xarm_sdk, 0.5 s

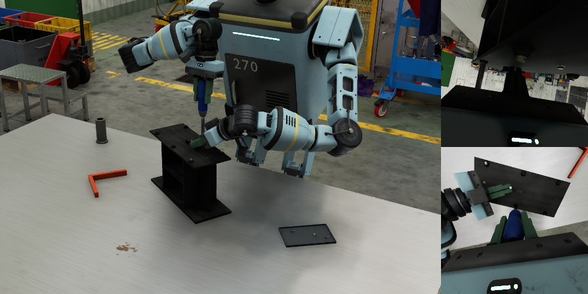R 395 -45 332, 14 -1 -99, -5 -100 0, 29. L 457 -33 205, 0 -83 -55, 100 0 0, 2. Base. Camera 1841 858 966, -78 -45 -42, -50 86 1
right.set_servo_cartesian([395.4, -44.9, 332.0, -180.0, -7.9, -2.8])
right.set_gripper_position(225)
left.set_servo_cartesian([457.3, -33.0, 204.6, -179.9, 56.4, 90.0])
left.set_gripper_position(14)
base.move(0.0, 0.0, 0.0)

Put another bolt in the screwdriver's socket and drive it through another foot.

right.set_servo_cartesian([396.4, -45.4, 326.0, -179.9, -7.7, -2.8])
right.set_gripper_position(3)
left.set_servo_cartesian([457.3, -33.0, 198.6, -179.5, 56.1, 90.3])
left.set_gripper_position(22)
base.move(-0.1, -0.1, 0.0)
